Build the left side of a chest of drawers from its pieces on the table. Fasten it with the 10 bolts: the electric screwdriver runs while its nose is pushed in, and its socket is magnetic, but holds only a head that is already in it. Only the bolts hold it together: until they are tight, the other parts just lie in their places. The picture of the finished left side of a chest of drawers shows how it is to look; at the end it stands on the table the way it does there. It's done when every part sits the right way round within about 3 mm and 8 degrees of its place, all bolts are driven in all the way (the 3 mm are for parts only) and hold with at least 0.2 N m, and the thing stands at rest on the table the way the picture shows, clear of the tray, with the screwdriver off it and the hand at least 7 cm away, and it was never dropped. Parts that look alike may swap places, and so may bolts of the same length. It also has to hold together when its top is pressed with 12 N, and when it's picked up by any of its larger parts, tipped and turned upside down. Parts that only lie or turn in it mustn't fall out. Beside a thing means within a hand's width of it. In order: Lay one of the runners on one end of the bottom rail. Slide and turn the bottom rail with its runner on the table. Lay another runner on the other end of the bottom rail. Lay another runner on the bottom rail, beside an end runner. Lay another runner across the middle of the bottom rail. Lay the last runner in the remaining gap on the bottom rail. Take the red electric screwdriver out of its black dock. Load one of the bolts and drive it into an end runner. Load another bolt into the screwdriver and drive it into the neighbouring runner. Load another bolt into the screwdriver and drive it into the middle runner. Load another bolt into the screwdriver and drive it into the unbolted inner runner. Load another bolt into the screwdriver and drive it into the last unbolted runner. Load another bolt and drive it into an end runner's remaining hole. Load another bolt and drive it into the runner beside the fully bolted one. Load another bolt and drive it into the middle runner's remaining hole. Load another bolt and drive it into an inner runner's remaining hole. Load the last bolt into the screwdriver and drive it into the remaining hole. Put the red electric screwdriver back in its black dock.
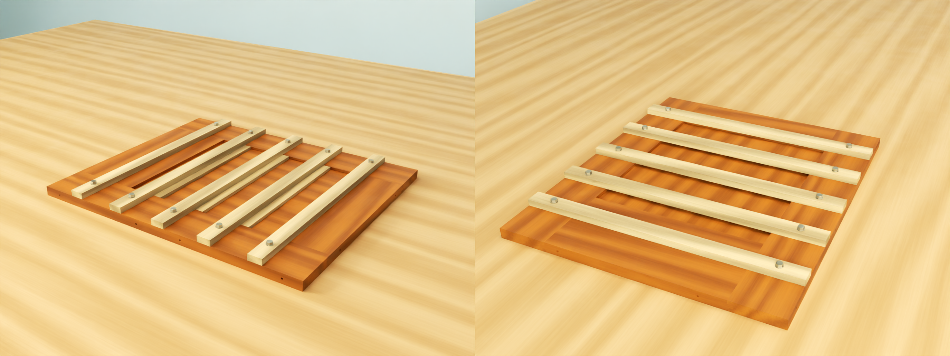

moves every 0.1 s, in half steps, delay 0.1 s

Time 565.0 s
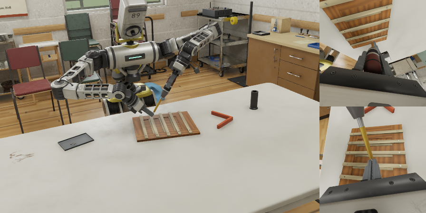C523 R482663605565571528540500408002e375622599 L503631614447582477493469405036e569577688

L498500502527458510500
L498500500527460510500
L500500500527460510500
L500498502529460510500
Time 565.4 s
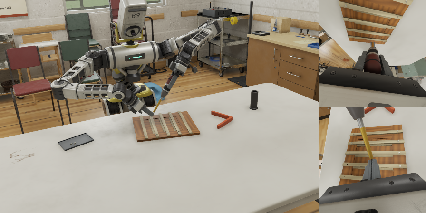C523 R482663605565571528540500408002e375622599 L503631614447582477526489404036e568573688

L500498502525464511500
L500500502514478507500
hold
hold
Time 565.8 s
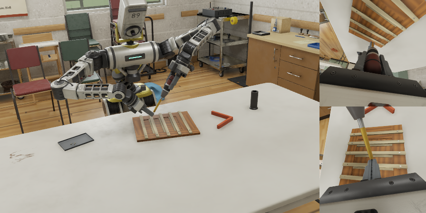C523 R482663605565571528540500408001e375622599 L503631614447581476546504412036e567572688

hold
hold
L500498500
hold
hold
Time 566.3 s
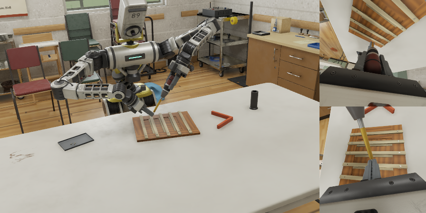C523 R482663605565571528540500408001e375622599 L503631614447581476546504411036e567572688

hold
hold
hold
hold
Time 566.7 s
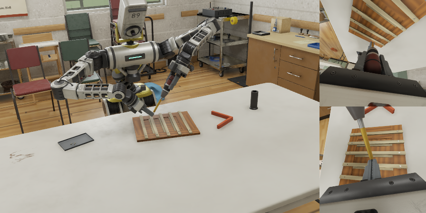C523 R482663605565571528540500408002e375622599 L503631614447581476546504411036e567572688

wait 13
R498502498
L500498500494514496500
L500498500479536489500
L500498502467552486500e506512500
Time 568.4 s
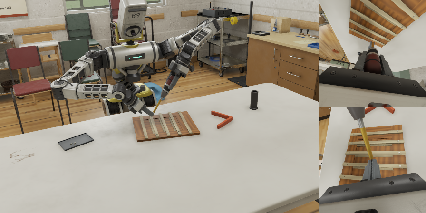C523 R482663605565570528540500408001e375622600 L503632614447582477530492405036e567573688

L500498502465556484500
L500496500465558484500
L502496500465558484500
L502498502473544490500
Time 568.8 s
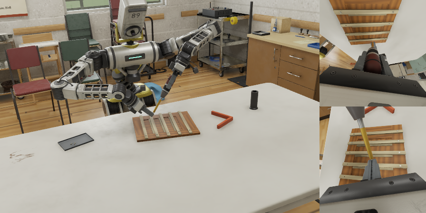C523 R482663605565570528540500408001e375622600 L503631613447582477491468406036e569576687

L502498502488520495500
hold
hold
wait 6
R500502500500500502522
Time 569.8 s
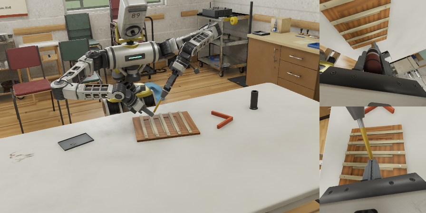C523 R482663605565570528540500408002e375622600 L503632613447582477482463409036e569578687

hold
hold
hold
R492494498 L502492502
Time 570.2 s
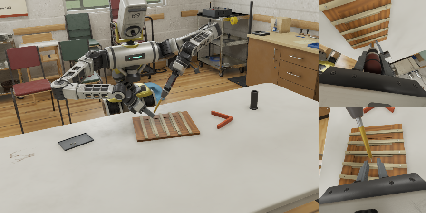C523 R482663605565571528540500408024e375622599 L503631614447582478482463409036e569577687

R475480491 L510482505
R451478483500504506500 L509476513496510494500
R422490475501508516500 L500478526491526481500
R404502468501512524500 L488488537488538469500
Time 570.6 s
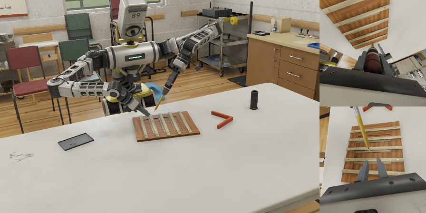C523 R472660601561575526536503407024e367618602 L504628617451585479471462412036e569576689

R396508466500514528500 L479496543488548463500
R394512468500514528500e448470531 L475500546490552463500
R394512466500514528500 L475500544492554462500
R392510466500514528500 L475500544494556464500e467462476
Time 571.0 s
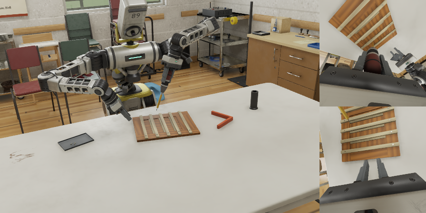C523 R449662593547586520525509404024e356613609 L499627626471595487431470434036e564569686

R392510466498516528500 L475500544498558466500
R394510464496516528500 L474502542502558468500
R394510466496516526500 L474508542506556470500
R394510466496516526500 L478518535507546476500
